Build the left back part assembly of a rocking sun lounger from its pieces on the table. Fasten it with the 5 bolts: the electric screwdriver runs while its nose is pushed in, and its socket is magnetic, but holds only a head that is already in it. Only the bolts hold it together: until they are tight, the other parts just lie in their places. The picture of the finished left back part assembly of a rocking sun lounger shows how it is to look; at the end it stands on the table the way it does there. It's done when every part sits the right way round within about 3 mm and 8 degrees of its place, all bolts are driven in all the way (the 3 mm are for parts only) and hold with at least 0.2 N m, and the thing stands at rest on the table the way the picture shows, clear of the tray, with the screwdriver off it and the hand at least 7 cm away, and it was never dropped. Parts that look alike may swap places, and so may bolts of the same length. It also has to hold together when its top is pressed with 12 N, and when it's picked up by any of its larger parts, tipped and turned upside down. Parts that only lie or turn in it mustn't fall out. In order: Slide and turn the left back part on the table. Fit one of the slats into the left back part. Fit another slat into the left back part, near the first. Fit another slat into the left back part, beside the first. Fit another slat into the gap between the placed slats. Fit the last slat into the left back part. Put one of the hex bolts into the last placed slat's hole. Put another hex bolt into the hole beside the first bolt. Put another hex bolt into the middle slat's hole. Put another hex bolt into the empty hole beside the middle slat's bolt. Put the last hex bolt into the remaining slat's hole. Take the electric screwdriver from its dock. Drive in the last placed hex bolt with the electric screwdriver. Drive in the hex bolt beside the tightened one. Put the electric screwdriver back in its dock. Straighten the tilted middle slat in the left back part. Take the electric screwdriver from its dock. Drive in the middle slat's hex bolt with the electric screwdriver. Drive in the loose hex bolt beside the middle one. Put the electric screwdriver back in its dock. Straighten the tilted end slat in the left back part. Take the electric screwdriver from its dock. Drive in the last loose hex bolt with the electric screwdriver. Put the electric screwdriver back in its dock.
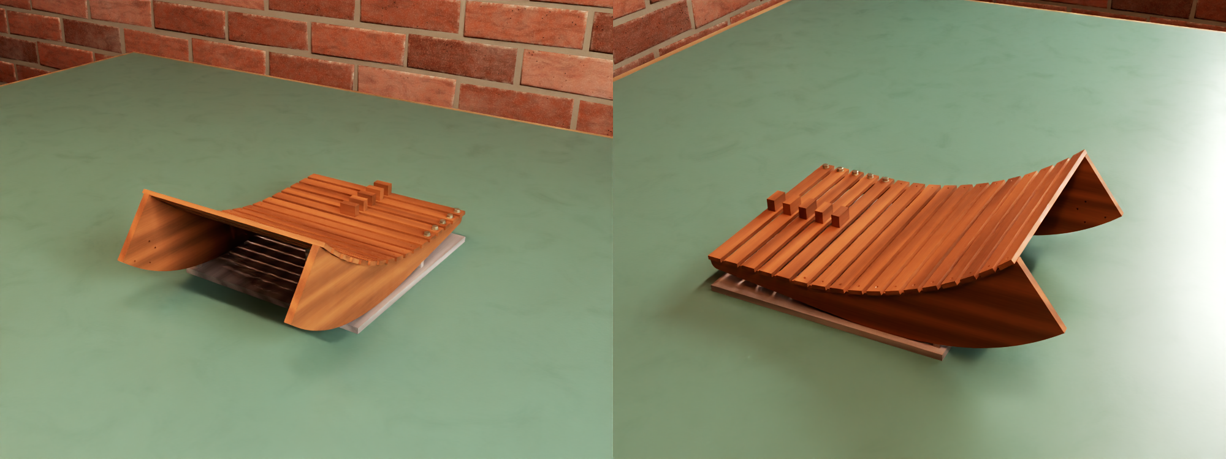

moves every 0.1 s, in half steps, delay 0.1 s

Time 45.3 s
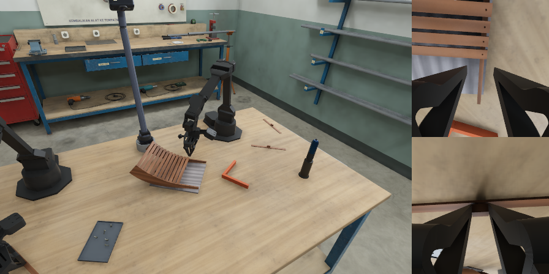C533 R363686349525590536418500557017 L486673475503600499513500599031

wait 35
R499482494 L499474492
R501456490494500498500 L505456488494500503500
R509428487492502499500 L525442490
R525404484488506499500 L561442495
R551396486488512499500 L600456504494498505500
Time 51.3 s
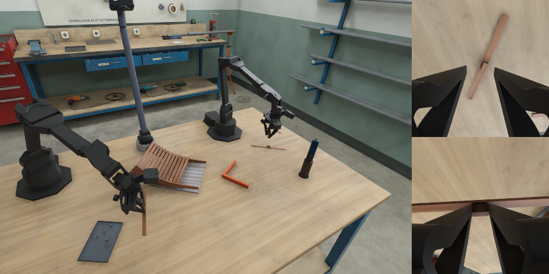C533 R451667388535593511484495599017 L589669517501600501479499598032

R599476615495520492500 L577502637500482496500
R596472619497520492500 L568502640500482496500
R592468624497520492500 L562500644500482496500
R588466628497520490500 L558498645500484496500
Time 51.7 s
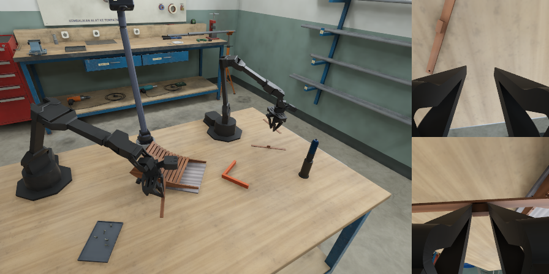C533 R465667406537593505497496600017 L599671538500600502470498595032

R581468631497518490500 L552494649502484496500
R575470633497518490500 L549492651502486494500
R569468634497518490500 L548490649502488496500
R565466632499518490500 L543498632
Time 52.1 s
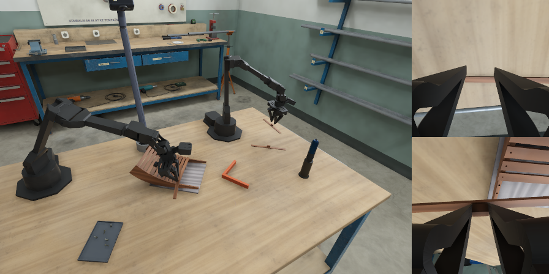C533 R476666426539592500509496599017 L606672561500600503463497593032

R561466630499518490500 L528516595
R553474613499516492500 L515528555500498498500
R537496581 L512522525
R524508550499506494500 L509510511
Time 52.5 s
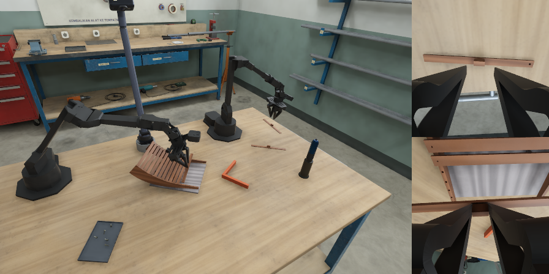C533 R484665446540592495520496598017 L609675578499600503459497591032

R514504521
R512490505501502494500
hold
hold
